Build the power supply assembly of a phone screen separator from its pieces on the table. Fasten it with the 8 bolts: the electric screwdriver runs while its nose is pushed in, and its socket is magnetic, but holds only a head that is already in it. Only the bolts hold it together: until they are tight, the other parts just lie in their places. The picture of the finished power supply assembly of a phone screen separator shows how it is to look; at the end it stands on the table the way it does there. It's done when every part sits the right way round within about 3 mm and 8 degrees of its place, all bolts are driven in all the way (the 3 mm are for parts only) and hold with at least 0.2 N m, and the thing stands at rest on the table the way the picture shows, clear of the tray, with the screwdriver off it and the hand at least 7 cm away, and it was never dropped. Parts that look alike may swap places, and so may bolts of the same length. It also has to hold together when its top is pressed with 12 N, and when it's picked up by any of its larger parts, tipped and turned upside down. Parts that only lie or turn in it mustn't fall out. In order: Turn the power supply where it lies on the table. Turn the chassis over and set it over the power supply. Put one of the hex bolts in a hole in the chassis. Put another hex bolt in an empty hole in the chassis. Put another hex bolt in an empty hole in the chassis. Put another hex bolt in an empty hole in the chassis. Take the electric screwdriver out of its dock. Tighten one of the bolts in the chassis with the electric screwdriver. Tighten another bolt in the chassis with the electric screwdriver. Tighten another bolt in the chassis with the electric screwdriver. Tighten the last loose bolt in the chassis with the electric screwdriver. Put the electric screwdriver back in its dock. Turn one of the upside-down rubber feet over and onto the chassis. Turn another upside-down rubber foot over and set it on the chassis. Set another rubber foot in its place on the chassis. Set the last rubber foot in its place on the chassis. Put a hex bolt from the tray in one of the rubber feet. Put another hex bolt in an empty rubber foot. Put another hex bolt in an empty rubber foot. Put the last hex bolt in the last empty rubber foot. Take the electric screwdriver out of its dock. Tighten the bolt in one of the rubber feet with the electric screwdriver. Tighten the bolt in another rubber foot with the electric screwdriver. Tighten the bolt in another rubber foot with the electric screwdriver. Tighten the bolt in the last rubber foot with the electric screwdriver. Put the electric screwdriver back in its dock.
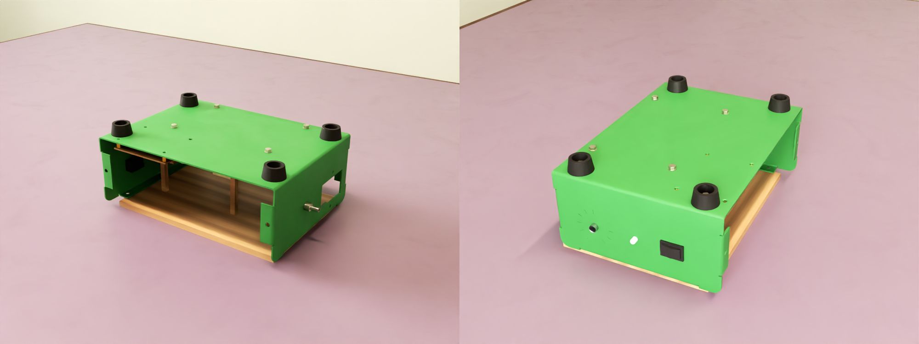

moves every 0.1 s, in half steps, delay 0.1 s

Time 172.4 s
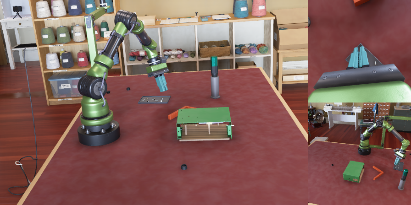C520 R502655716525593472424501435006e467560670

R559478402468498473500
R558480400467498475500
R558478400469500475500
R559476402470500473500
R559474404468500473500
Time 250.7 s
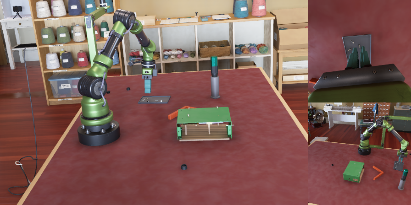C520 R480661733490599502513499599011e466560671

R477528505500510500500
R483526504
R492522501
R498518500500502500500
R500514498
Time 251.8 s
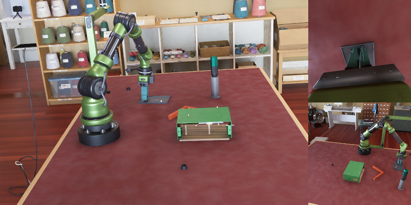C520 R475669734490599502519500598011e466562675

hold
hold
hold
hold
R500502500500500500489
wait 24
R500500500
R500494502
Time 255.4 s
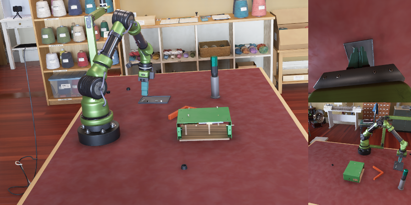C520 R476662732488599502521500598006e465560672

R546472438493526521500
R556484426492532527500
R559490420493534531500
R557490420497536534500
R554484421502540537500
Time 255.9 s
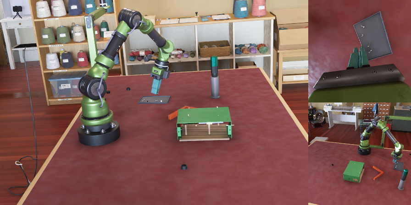C520 R489657717469595501542512590006e472558661

R554478423507542535500
R552476425513542534500
R552476427517544533500
R553476429520544529500
R557476432524544526500
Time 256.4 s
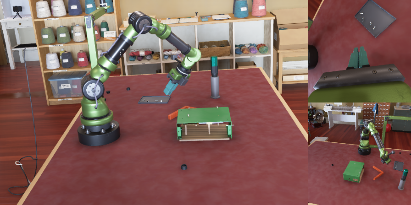C520 R505650694444578530569524568006e483560645

R559476432527546520500
R563476429530546517500e515514417
R564478425530546513500
R565480421531544509500
R563480419530544503500
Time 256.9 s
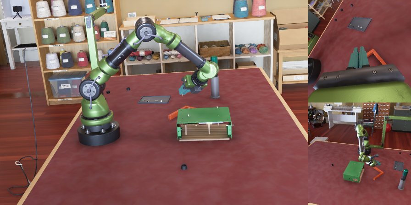C520 R521644675454555570589523540006e488564624

R561480416528544500500
R558482412527544496500
R557486407527542494500
R551488405526542492500
R545492404522540489500
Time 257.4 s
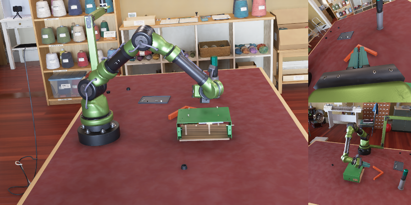C520 R537640651488534593599514508006e486568605

R541490401520540489500
R537490401518540487500
R532492398516538486500
R525496401514536486500
R519504418510530487500
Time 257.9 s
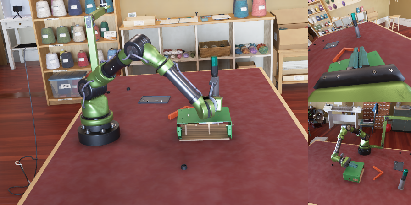C520 R547637625526516595596504473006e481573590

R513514443507522491500
R510524473505514495500
R509528495503508496500
R505522505
R503516505
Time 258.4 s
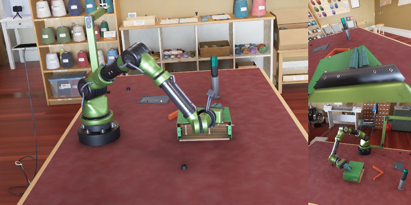C520 R550641614541509591591500459006e479578583

hold
hold
R500500502
hold
hold
hold
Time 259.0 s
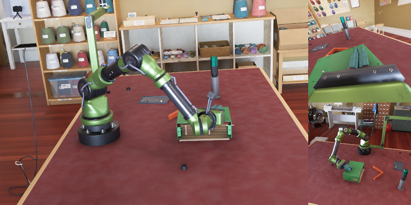C520 R550643615541509591591500459006e480580583

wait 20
R500502500
R500504500
R500504500
R500504500
hold
R500502500
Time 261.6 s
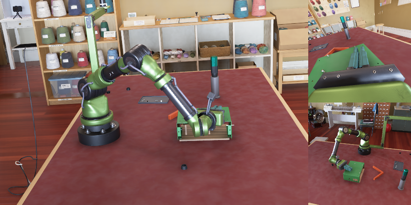C520 R550644615541509591591500459006e480580583

R500502500
hold
hold
hold
R500502500
hold
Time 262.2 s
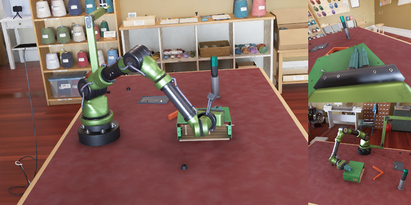C520 R550645615541509591591500459006e480580582

R500502500
R500502500
hold
hold
hold
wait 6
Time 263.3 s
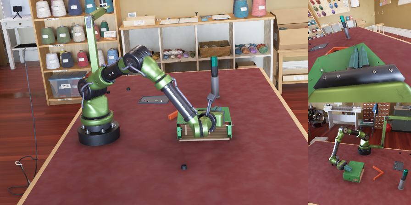C520 R550645615541509591591500459006e480581582

hold
hold
R500502498
hold
R500502498
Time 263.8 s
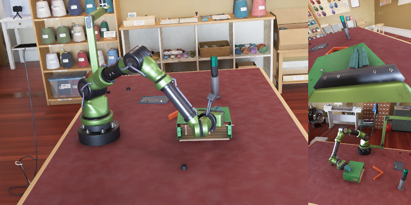C520 R550645615541509591591500459006e480581582

R500504498
hold
R500504498
hold
hold
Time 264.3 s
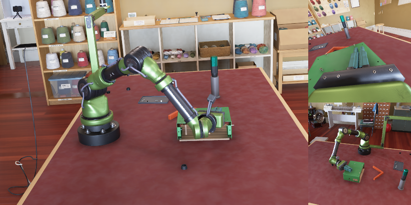C520 R550646615541509591591500459006e481582582

R500502500
hold
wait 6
R500502500500500500515
R500502500500500500505
hold
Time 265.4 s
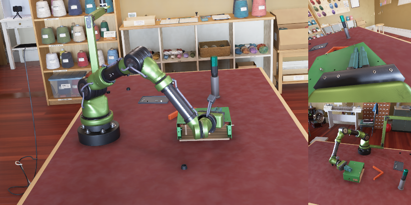C520 R550646615541509591591500459006e481582582

hold
hold
hold
R500500500
hold
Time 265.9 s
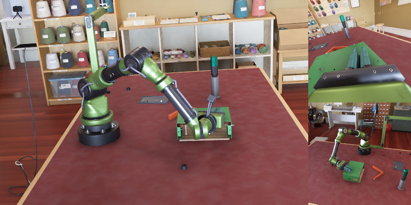C520 R550646615541509591591500459011e481582582

hold
hold
hold
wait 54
R500496500
R500492498
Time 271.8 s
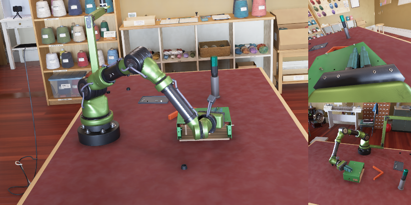C520 R550646615541509591591500459011e481582582

R499480496
R496468497498496502504
R494460511495488505500
R493460531493480509513
R497464560490470513500
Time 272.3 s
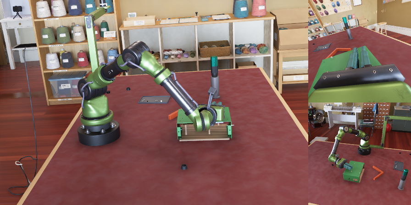C520 R550639616535512593593501464011e479577584

R501470583487464516522
R505474598483464520500
R507474600481466519509
R509476600481470517500
R509476602481476515506
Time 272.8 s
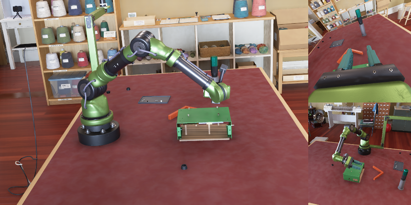C520 R550631640502529596599514493043e485572598

R511474603482482513500
R513472603482488511500
R514472605480492509500
R514474605480494509500
R514472605479498507500
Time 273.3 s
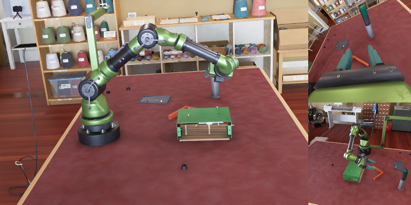C520 R553624668486545588597525503049e490568616

R514474605477502505504
R517474604478506501500
R519478602476510498500
R521478602472512496500
R521476602471516493497
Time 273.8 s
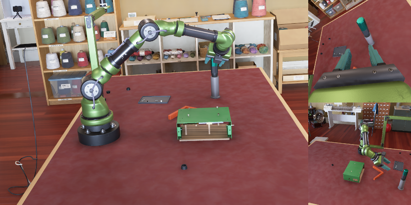C520 R557618693487560579596527495053e490566635

R521478600469520489500
R524480597468524485500
R523482590468526483507
R520486580470524483500
R517496561476520484500
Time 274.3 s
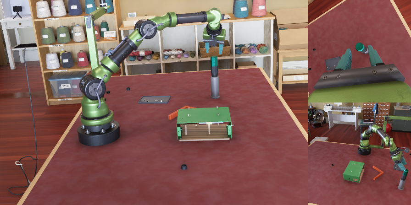C520 R563612721509582557595511469050e487569656

R514508543482516487500
R509512522
R503512509496504497500
hold
hold
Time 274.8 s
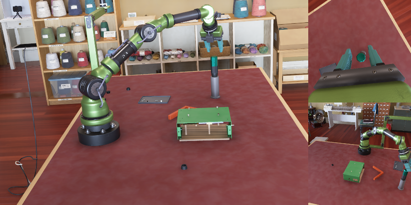C520 R565613729520587546592500460050e486575666

hold
hold
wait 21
R500504500
R500508500
R500518502
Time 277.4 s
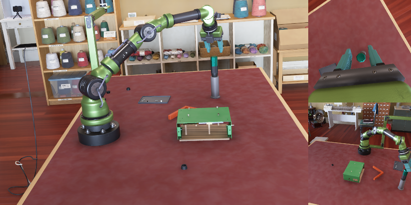C520 R565614729520587546592500460050e486574666

R500530502
R500544502
R498554502
R498560502
R500558500
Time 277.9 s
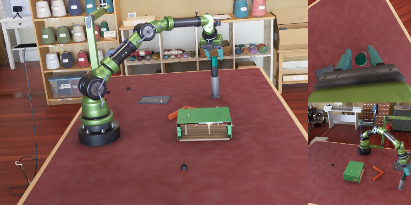C520 R565625730520587546592500460050e485573666

R502552500
R500542500
R500528500
R502516498
R502508498
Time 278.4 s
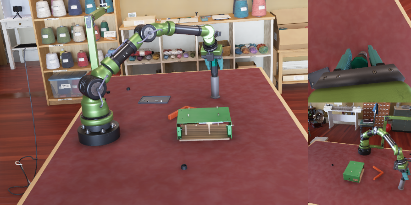C520 R565636730520587546592500460050e486575667

hold
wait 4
R500500500500500498460
R500500500500500498460
R500500500500500500460
hold
